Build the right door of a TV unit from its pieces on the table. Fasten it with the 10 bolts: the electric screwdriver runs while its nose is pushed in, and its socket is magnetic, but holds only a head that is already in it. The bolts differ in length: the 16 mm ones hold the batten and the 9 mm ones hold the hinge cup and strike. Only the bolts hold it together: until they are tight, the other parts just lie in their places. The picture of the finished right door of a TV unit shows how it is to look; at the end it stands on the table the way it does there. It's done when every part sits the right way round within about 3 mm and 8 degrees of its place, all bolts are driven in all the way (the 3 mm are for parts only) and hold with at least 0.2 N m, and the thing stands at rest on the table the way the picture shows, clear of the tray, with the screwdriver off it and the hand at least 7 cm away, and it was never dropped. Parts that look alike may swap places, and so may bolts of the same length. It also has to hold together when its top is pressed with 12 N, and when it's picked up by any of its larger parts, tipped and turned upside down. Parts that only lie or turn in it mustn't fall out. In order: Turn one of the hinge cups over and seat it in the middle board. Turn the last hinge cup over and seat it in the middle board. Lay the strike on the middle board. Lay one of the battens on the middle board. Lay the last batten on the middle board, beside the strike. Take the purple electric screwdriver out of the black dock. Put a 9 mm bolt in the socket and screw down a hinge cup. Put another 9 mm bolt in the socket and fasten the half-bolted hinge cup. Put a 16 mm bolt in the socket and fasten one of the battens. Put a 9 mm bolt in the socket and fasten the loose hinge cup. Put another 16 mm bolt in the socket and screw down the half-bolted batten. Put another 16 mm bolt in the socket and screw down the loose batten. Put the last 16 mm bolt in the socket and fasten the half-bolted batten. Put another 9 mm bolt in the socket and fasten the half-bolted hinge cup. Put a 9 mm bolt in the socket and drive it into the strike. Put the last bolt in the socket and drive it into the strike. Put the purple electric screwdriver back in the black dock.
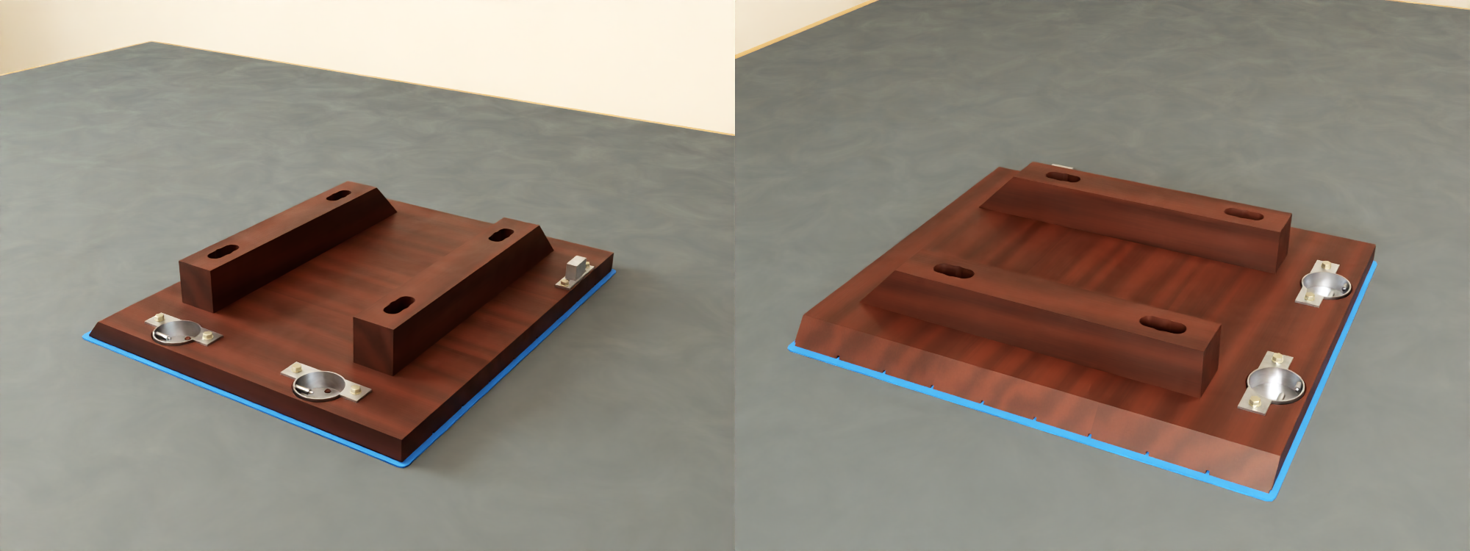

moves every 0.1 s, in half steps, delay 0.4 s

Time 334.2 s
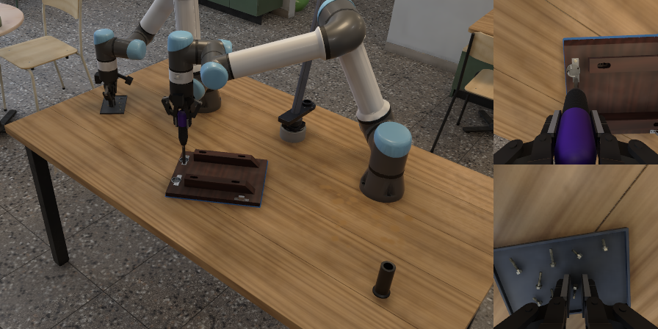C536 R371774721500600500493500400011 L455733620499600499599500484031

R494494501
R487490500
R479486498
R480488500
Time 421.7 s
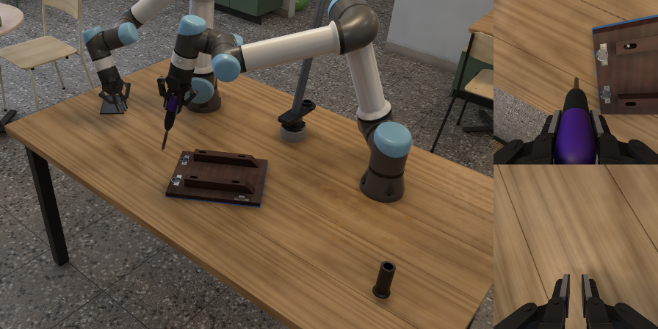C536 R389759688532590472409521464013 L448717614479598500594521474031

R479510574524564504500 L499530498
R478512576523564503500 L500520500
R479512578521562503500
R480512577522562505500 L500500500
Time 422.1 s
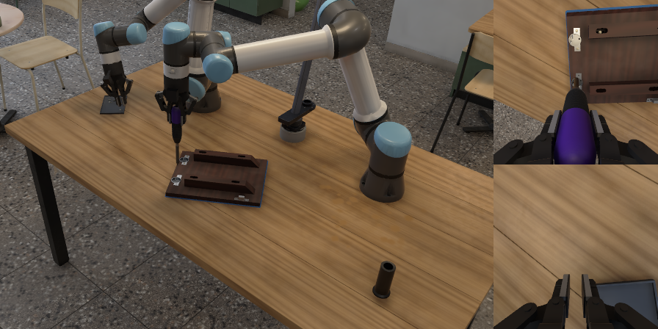C536 R385763704517595475403521513013 L453721602497600500598503483031

R483512574524558504500
R487512568521552503500
R490510551516540501500
R493506534512526501500
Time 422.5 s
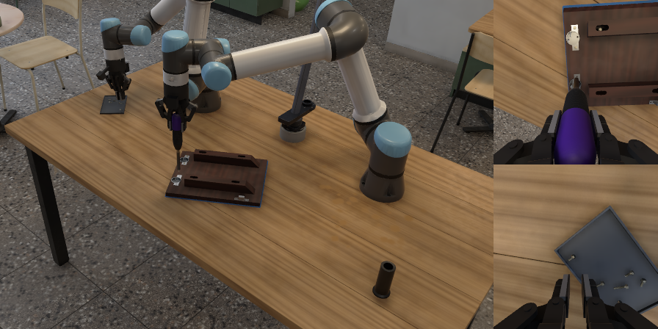C536 R381765721506599485421514559013 L453725601498600499598502483031

R496502515507512501500
R498500505503504501500
hold
hold
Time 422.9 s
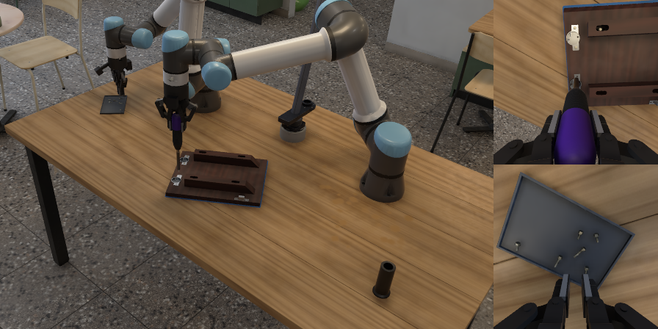C536 R378767735501600497449502586013 L453725601498600499598502483031

hold
hold
hold
hold
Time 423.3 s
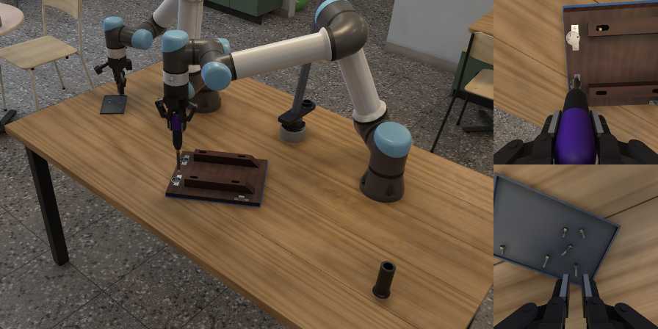C536 R378768737500600500454500589013 L453725601498600499598502483031

hold
hold
hold
hold
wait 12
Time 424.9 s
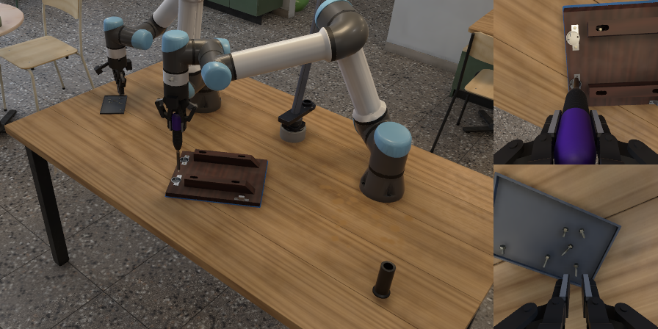C536 R378768737500600500454500589013 L453725601498600499598502483031

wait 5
L500500500
L500504500
L502510499
L502512499
L502512499
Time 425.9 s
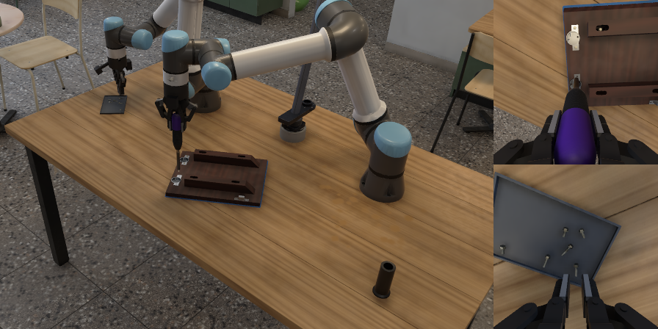C536 R378768737500600500454500589013 L453725601498600499598502483031

L500508500
L500506500
L500504500
L500504500
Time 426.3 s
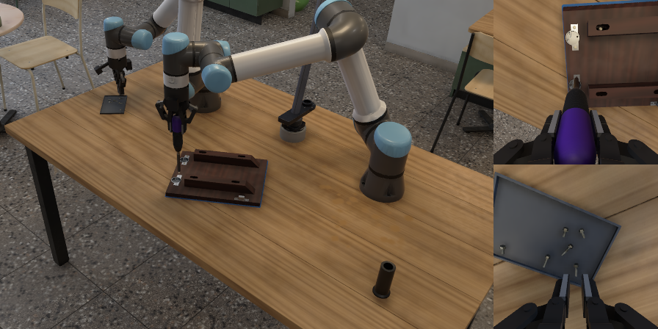C536 R378768737500600500454500589013 L453728601498600499598502483031

L500504500
L500504500
L500504500
L500504500
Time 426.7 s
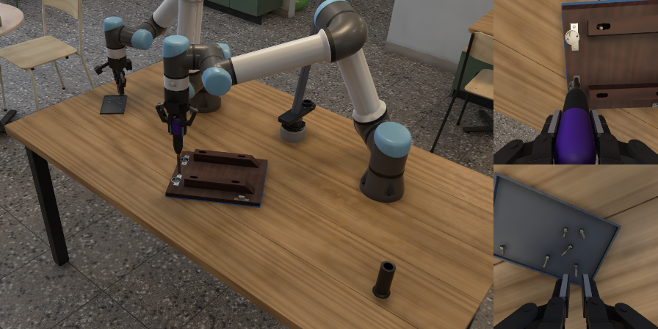C536 R378768737500600500454500589013 L453729601498600499598502483031

L500504500
L500502500
L500500500
hold
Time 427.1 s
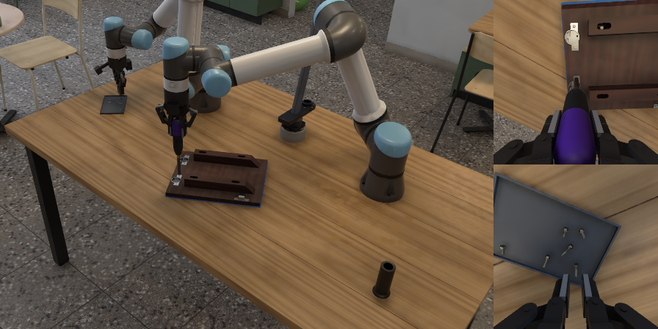C536 R378768737500600500454500589013 L453731601498600499598502483031

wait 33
L500502500
L500506500
L500510500
L500510500
L500508500
hold
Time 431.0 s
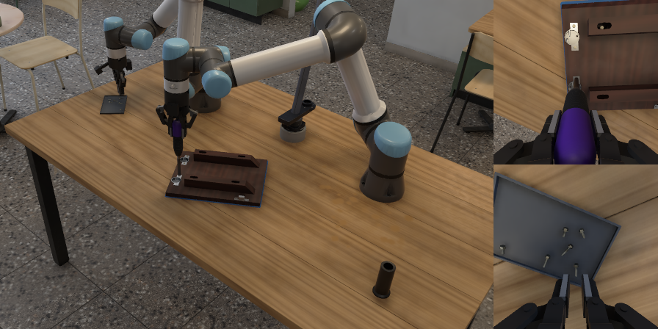C536 R378768737500600500454500589013 L453731601498600499598502483031

hold
hold
hold
L500508500
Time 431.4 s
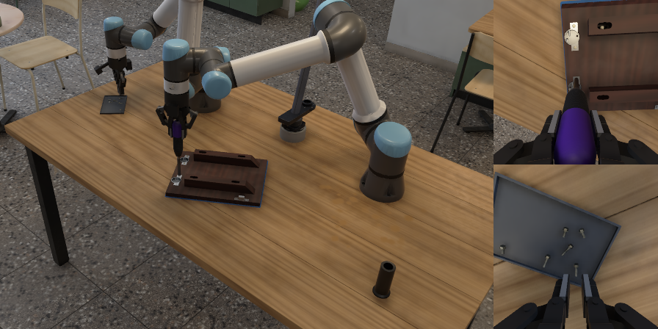C536 R378768737500600500454500589013 L453732601498600499598502483031

L500510500
R499506498
R499514498500498500500 L500510500
R500520500500496500500
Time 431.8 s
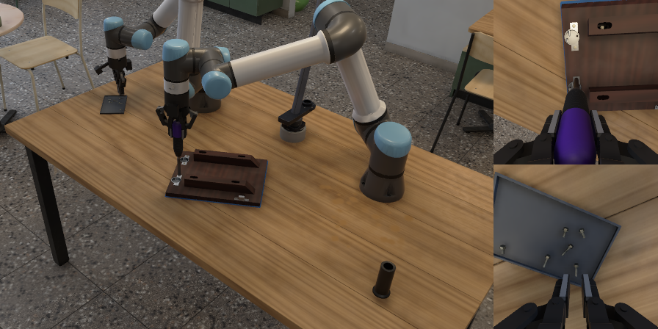C536 R378768737500600500454500589013 L453732601498600499598502483031

R503522501500496500500 L500510500
R503518501 L500512500
R500512500
R498510501
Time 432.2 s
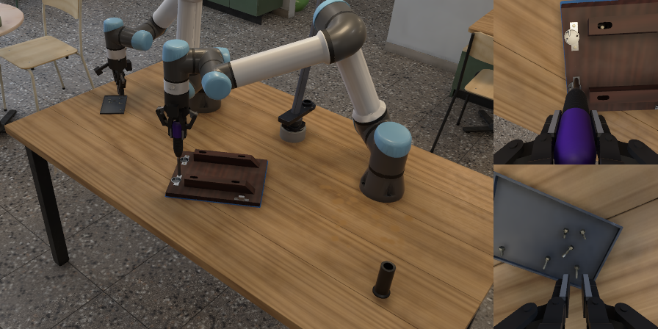C536 R377769736500600500454500589013 L453733601498600499598502483031

R498508501
hold
hold
R500500500500500500495
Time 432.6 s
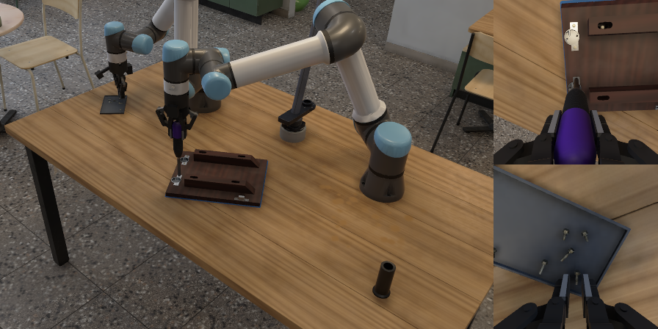C536 R378773737500600500452500588013 L453733601498600499598502483031

hold
L500512500
R500502500500500500497
hold
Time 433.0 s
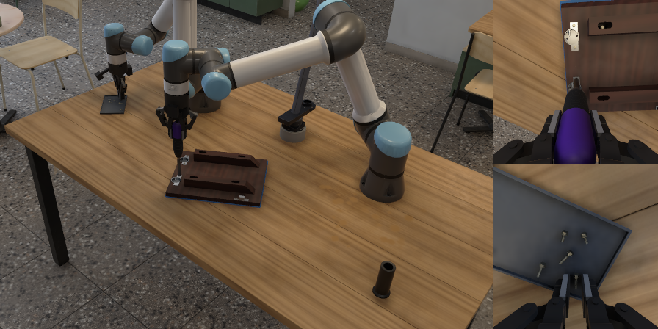C536 R377774737500600500452500588013 L453733601498600499598502483031

hold
hold
hold
hold
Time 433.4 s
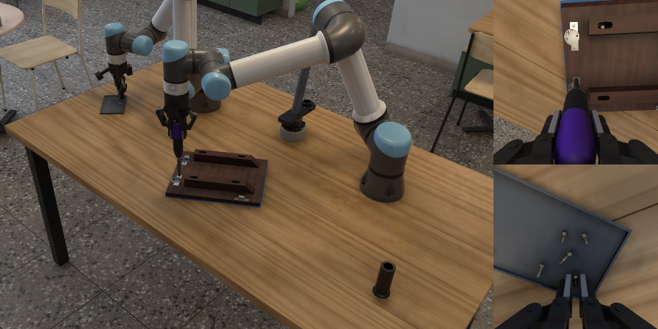C536 R377774737500600500452500588007 L453733601498600499598502483031

hold
L500512500
R497502499
R495502498500502500500
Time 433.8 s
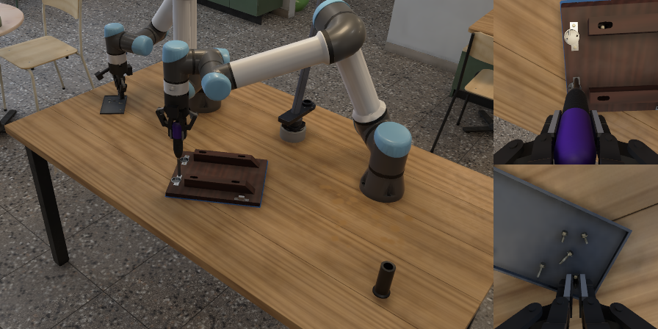C536 R377774737500600500452500588006 L453733601498600499598502483031

R494500496500504500500
R492500497500504500508
L500510500500500500500
L500512500
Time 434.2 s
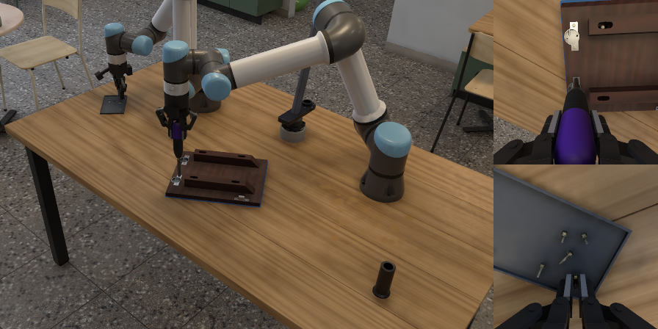C536 R377774737500600500452500588006 L453733601499600499599501484031

hold
hold
hold
hold
